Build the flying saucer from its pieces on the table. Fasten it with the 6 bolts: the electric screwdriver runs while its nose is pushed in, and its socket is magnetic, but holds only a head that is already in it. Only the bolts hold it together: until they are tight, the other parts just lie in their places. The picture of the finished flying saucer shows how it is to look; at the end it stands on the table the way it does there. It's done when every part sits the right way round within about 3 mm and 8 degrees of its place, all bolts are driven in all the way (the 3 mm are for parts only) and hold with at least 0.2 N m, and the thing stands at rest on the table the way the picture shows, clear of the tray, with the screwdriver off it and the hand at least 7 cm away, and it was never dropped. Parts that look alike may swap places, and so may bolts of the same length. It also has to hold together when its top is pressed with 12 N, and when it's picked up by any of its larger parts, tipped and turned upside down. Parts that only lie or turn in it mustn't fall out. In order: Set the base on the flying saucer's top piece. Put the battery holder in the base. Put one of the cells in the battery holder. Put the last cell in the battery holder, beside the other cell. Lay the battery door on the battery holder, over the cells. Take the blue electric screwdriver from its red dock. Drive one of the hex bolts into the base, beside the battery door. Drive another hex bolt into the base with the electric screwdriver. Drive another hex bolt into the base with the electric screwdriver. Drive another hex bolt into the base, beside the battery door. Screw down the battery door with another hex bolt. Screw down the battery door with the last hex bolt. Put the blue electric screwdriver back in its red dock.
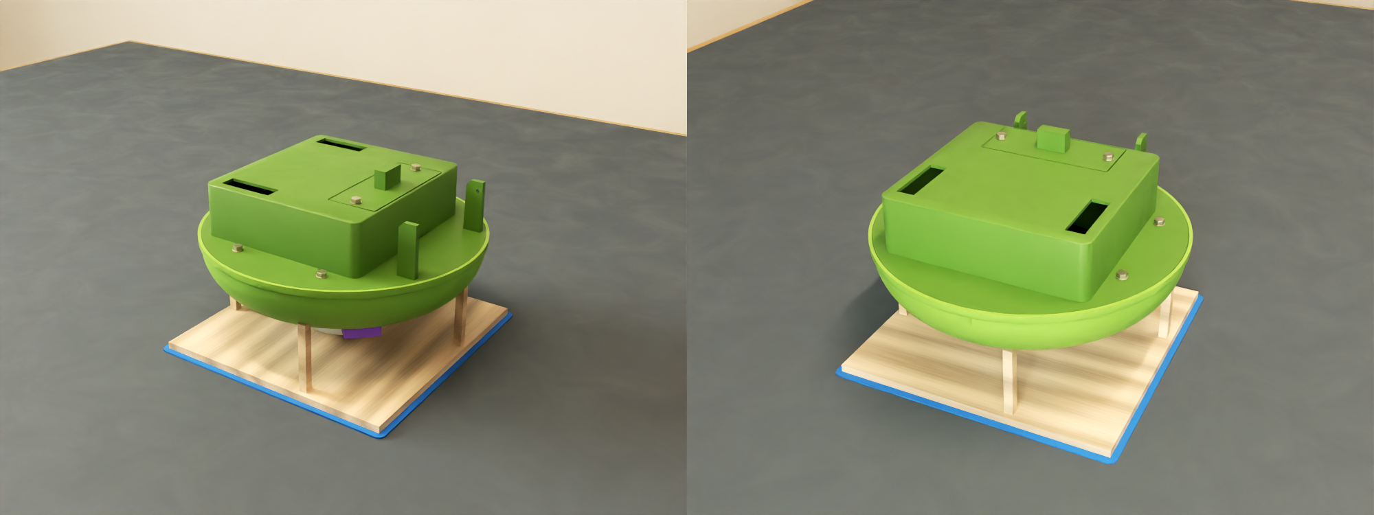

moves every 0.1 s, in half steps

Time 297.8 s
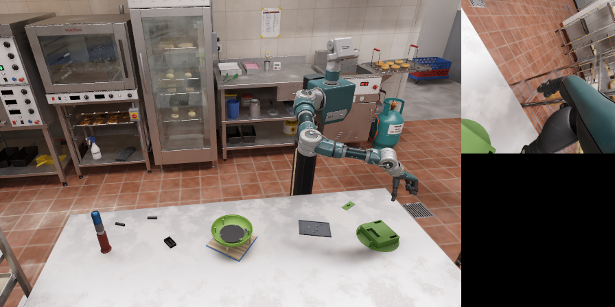C530 R681717525510596475592500538096t515488623i524605624m506606625r490540567l479539560e579662553

R461516519534510513500
R467510517529508510500
R476506515522508508500
R483502511515506506500
R492500509509502505500e502496499
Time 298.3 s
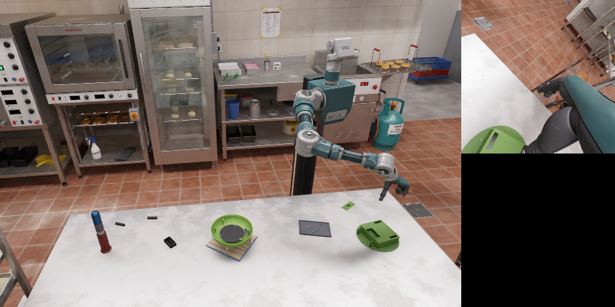C530 R673720529501600498595500531096t515488623i524605624m506606625r490540567l479539560e576662553

R497500505504500502500
hold
hold
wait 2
Ri500499500
R498504491t500502501m500498500
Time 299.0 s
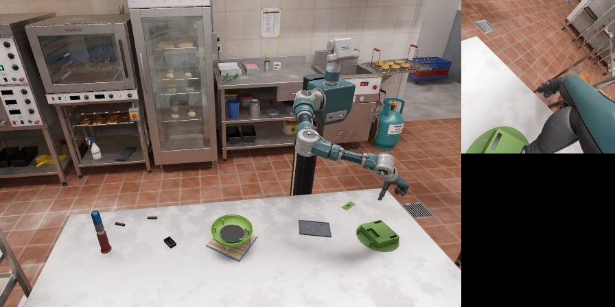C530 R672720529500600500595500531096t515488623i524605624m506606625r490540567l479539560e576662553

R494510474
R487530456
R482558447
R482582456
R489592470e533542509
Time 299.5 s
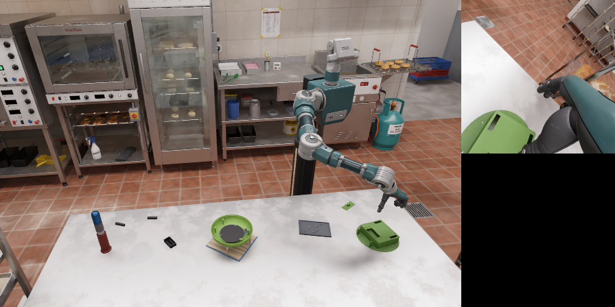C530 R668731518500600500595500531096t515490624i524604624m506604625r490540567l479539560e581668554

R495582488
R500562497
R500536503
R501514502
hold
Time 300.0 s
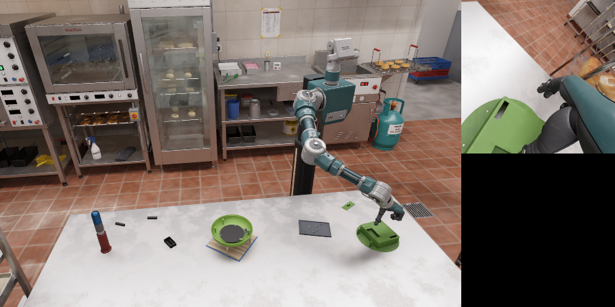C530 R668745516500600500595500531096t515490624i524604624m506604625r490540567l479539560e585675556

hold
hold
hold
R500498503
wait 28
R498508501
R496522501500502500500
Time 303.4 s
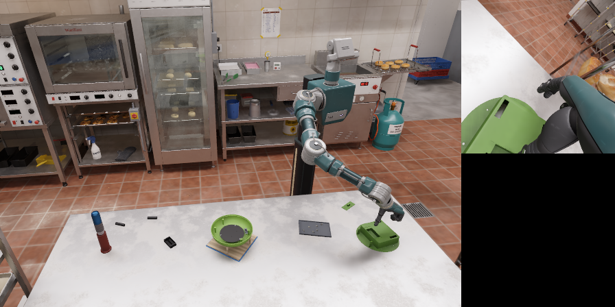C530 R667746516500600500595500531096t515490624i524604624m506604625r490540567l479539560e585675556

R493536501
R490544498
R493542498
R496532501
R498524501
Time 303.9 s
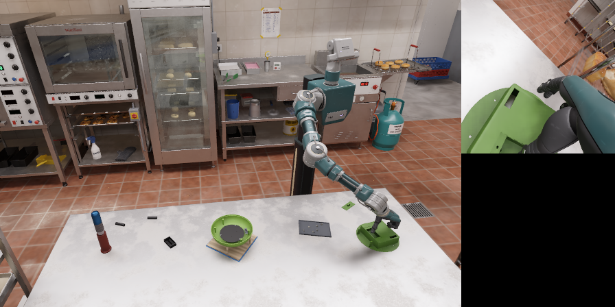C530 R665756515500600500595500530096t515490624i524604624m506604625r490540567l479539560e588680558

R501520502
R503514503
hold
hold
R500498503t500503501i500498501m500499500
Rt500506501i500493501m500495500
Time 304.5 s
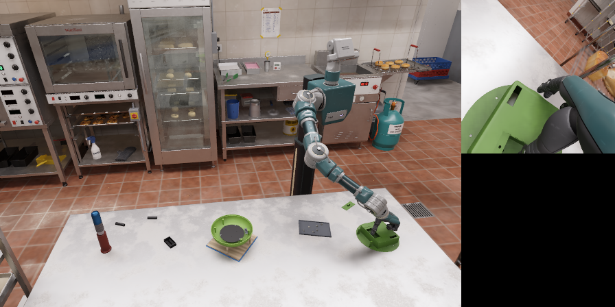C530 R666759515500600500595500530096t515490624i524604625m506604625r490540567l479539560e590682559

hold
Rm500495500
Rt500503500i500499500m500498500r500500499
Rt500509501i500496501m500495500r500500497l500501498
Rt500513501i500494501m500494500l501500497
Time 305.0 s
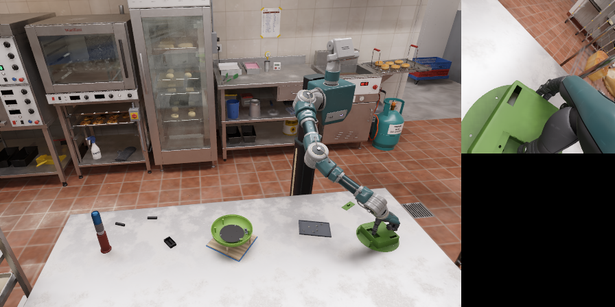C530 R666759515500600500595500530080t515500625i524595626m506596625r490540565l479539559e590682559

Rt500513501i500493501m500493500r500500497l501500497
Rt500514500i499492500m500494500r500500497l501500497
Rm500494500r500500497
Rt500515500i499491500m500493500r500500497l500500498
Rm500492500r500500497l500500498
Rt501516500i500491501l500500498
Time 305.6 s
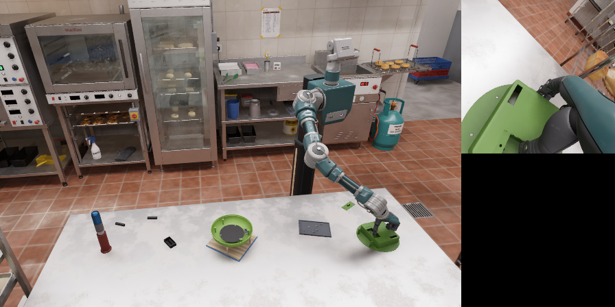C530 R666759515500600500595500530075t515503625i523593626m506594625r490540560l479539554e590682559

R500498503r500501497l500501498
hold
Rl500501499
Rt500516500r500501499l500501499
hold
Rl500501499
R500494503r499501499
R500480503
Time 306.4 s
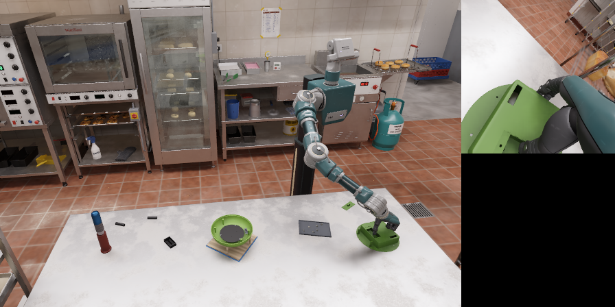C530 R665759515500600500595500530075t515503625i524593626m506594625r490542556l478542551e590682559

R498462504501502502500t501516500r499501499e484476490
R484448506500512503500
R468446508498524501500
R452452511500532500500
R445462515502536499500
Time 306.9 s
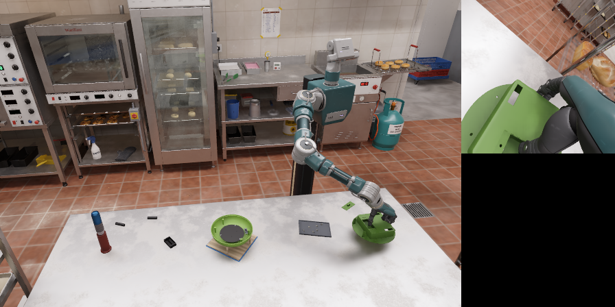C530 R658747516499600500599501513075t515503625i524593626m506594625r489542556l478542551e575674557

R436470514500538500500
R426474514500538500500e409464518
R417476516500536500500
R409478518500536500500
R404484519501538502500
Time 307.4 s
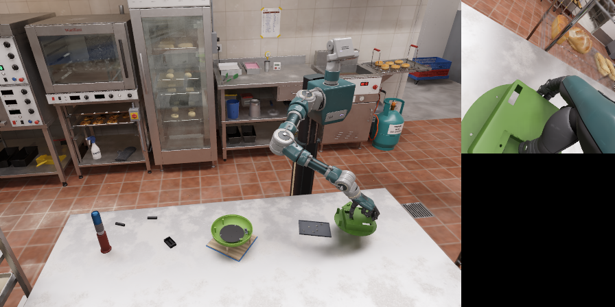C530 R639741519500600500598500483075t516503625i524593626m506594625r489542556l478542551e550666563

R402484519501538502500
R403486521500538500500
R402486519500536500500
R400486520501536502500
R399488519501536502500
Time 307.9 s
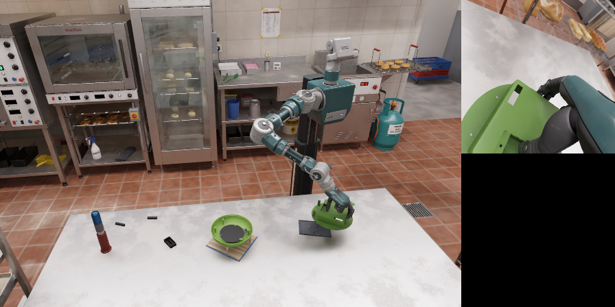C530 R610737524500600500585500448075t516503625i524593626m506594625r489542556l478542551e528658577

R397488517500536500500
R399490516500536500500
R400490517501536502500
R402492519501536502500
R399492519500534500500i499490501
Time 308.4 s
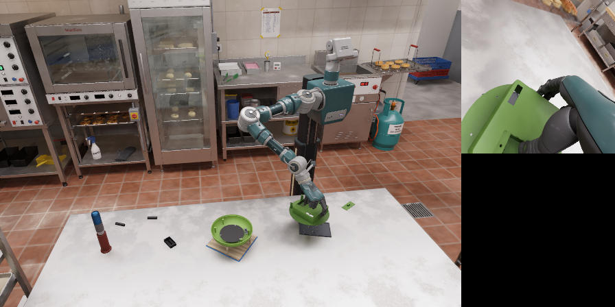C530 R584735528500600500564500423075t516503625i524593626m506594625r489542556l478542551e514651594

R399494519500534500500
R400492520501536502500
R401492522501536502500e476474562
R399492519501536502500
R397494517500536500500
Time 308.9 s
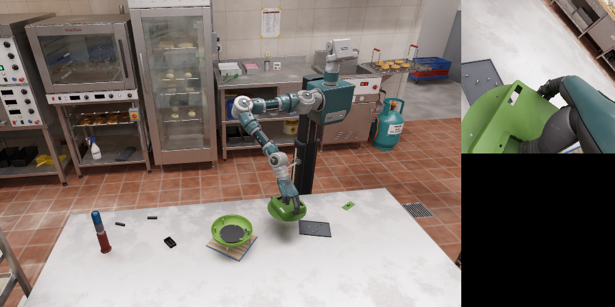C530 R557733532500600501536501407075t515503625i523593626m506594625r489542556l478542551e507643611

R396496518498536501500
R394496520500536503500e488482551
R396494518501536502500
R400496517500536500500
R400502520500538500500
